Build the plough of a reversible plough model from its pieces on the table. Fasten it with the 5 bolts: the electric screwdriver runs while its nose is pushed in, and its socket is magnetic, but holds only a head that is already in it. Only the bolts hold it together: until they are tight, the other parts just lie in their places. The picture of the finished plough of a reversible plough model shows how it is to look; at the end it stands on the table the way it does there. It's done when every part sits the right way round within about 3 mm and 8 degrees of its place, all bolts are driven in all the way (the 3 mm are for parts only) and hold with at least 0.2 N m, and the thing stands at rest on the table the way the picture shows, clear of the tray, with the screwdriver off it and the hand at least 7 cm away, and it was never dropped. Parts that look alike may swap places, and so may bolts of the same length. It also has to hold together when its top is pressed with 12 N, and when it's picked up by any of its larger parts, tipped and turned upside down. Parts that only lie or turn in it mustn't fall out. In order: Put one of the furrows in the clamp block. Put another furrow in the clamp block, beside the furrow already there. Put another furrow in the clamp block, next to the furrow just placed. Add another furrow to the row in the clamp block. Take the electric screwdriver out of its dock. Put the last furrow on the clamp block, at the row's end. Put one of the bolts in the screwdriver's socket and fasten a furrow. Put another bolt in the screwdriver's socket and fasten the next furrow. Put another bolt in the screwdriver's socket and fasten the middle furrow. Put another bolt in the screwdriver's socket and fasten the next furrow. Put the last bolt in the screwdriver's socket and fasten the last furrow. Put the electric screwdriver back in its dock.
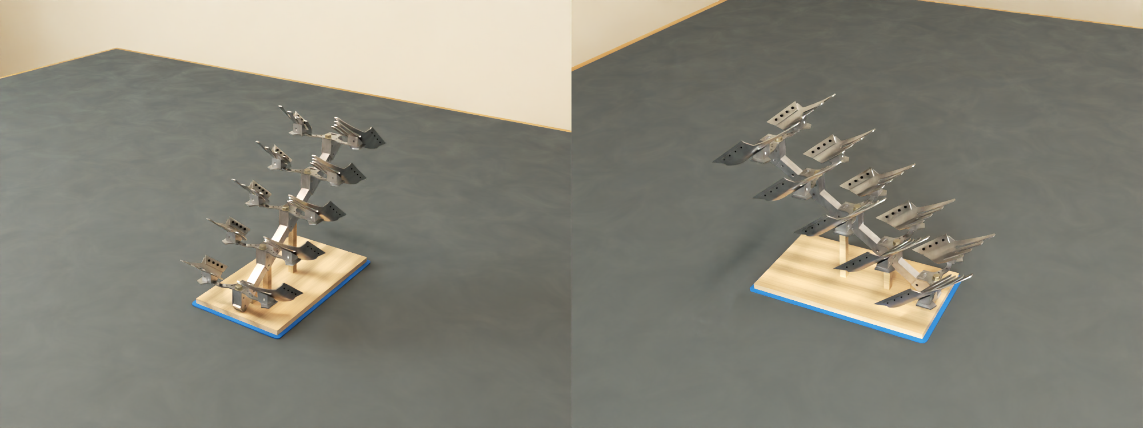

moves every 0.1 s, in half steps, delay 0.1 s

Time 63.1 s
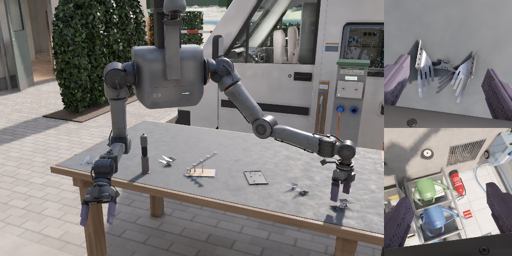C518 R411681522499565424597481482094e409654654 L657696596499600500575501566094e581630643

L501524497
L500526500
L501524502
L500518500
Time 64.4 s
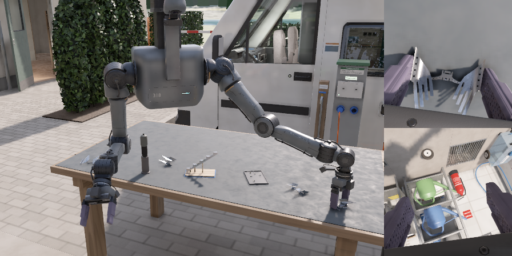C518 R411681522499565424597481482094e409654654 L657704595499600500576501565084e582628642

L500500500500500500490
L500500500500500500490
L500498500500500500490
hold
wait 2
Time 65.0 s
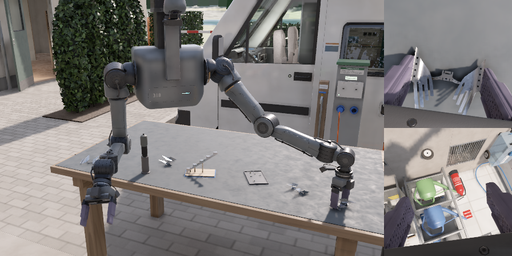C518 R411681522499565424597481482094e409654654 L657704595499600500576501565083e582628642

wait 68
L500492500
L500482500
L499470498
L499464498
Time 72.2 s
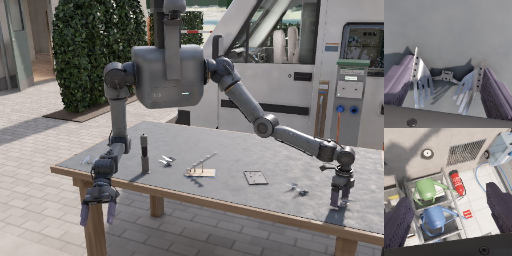C518 R411681522499565424597481482094e409654654 L657702595499600500576501565083e582629642

L502474499
L502486499
hold
L500498500
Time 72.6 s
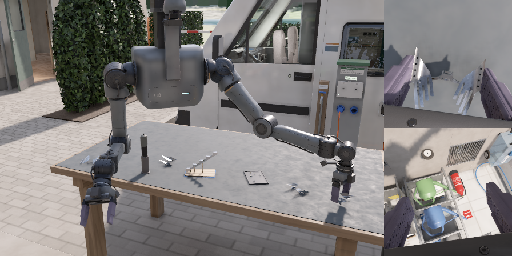C518 R412681522499565424597481482094e409654654 L657696595499600500576501565083e581630642

hold
hold
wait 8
R500498500 L500496500
R500490500e501492497 L500490500e500492500
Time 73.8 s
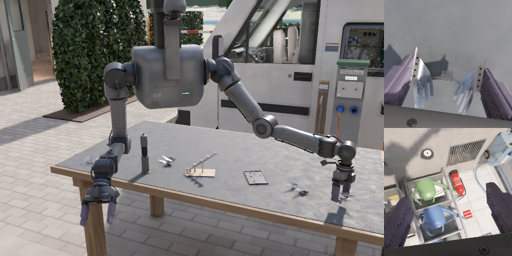C518 R411681522499565424597481482094e409654654 L657696595499600500576501565083e581630643

R500480500e501480497 L500480500e500480500
R500470500e499468498 L500470500e500468500
R500462500e499460498 L500462500e500460500
R500454500e500452500 L500454500e500452500
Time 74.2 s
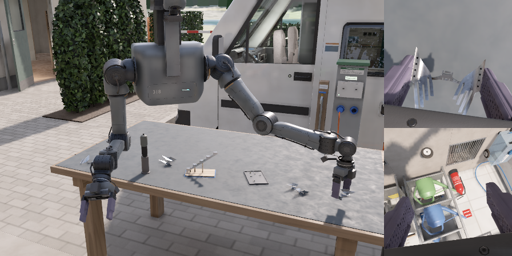C518 R411674522499565424597481482094e409648654 L657689595499600500576501565083e581623643

R500446500e502444499 L500446500e500444500
R500440500e502436499 L500438500e500436500
R500434500e500426500 L500434500e499428503
R499432498e500414500 L500432500e501418506
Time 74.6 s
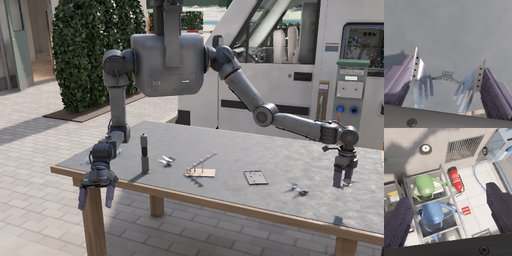C518 R411661523499565424597481482094e409638654 L657676595499600500576501565083e581612641

R501430497e500402500 L500428500e499408512
R502428499e501388502 L499426498e498400517
R500426500e502376504 L498428501e497394524
R500432500e503366505 L498432501e494392531
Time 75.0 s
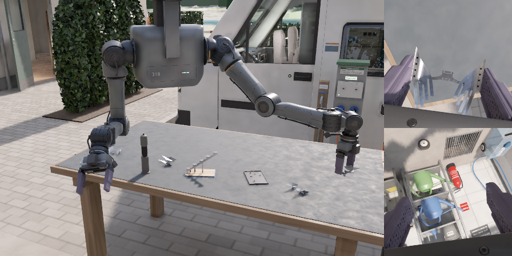C518 R412647523499565424597481483094e409630653 L657661595499600500576501565083e582603639

R499436498e502358508 L497436499e489390535
R499440498e503352510 L500440500e485392540
R499444498e504350512 L500446500e483394545
R501454497e504352512 L498454501e480400547
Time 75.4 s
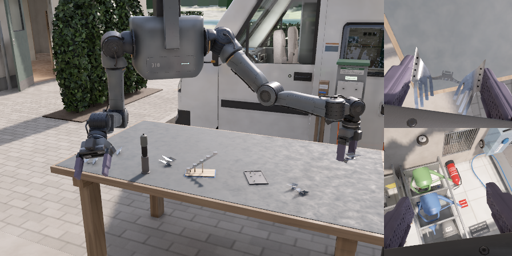C518 R411631523499564423597481483094e409618653 L657646595498600501576501565083e584587637

R501462497e505356513 L497462499e478408548
R501470497e505366513 L500472500e478418548
R500480500e505380513 L500482500e480430547
Re502398512 Le482444543
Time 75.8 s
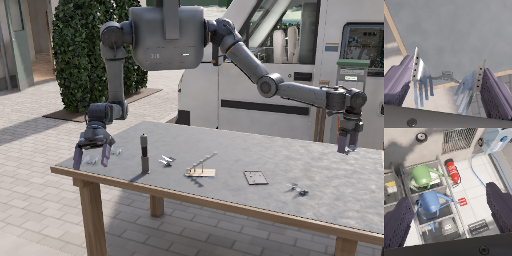C518 R412624522499564424597481483094e409608653 L657639595498600501576501565083e583579638

Re502418508 Le486456537
Re501428506 L497500499e488462536
R501494497e501424506 Le488458536
Re501436506 Le491462530
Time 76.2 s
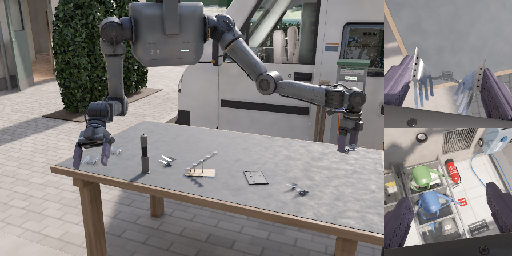C518 R411624522499565424597481482094e409603654 L657639595498600501576500565083e582576640

Re502458504 Le495476521
hold
hold
hold
